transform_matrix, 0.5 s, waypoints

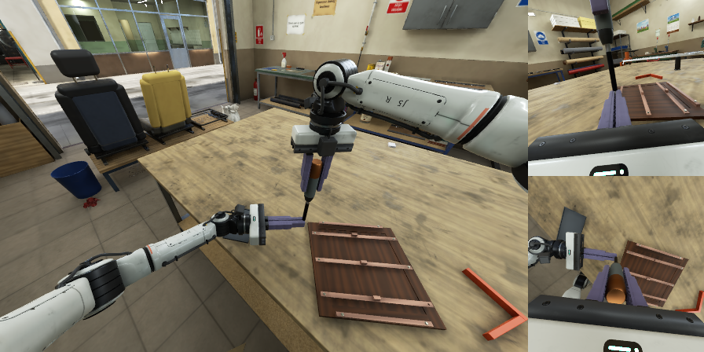R 532 -39 1019, 0 0 -100, 25 -97 0, 30. L 529 -30 861, 25 -97 -3, -97 -25 0, 2. Base. Camera 155 17 1340, 77 15 -62, 20 -98 0
right matrix: 0.968 0.251 0.001 0.532 0.251 -0.968 0.001 -0.039 0.001 0.000 -1.000 1.019; gripper: 0.030
left matrix: 0.006 -0.968 0.249 0.529 -0.026 -0.249 -0.968 -0.030 1.000 -0.001 -0.027 0.861; gripper: 0.002
base: 0.000 0.000 0.000

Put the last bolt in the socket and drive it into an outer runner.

right matrix: 0.968 0.251 0.001 0.532 0.251 -0.968 0.005 -0.039 0.002 -0.005 -1.000 1.020; gripper: 0.000
left matrix: 0.005 -0.968 0.249 0.527 -0.026 -0.249 -0.968 -0.026 1.000 -0.002 -0.027 0.860; gripper: 0.010
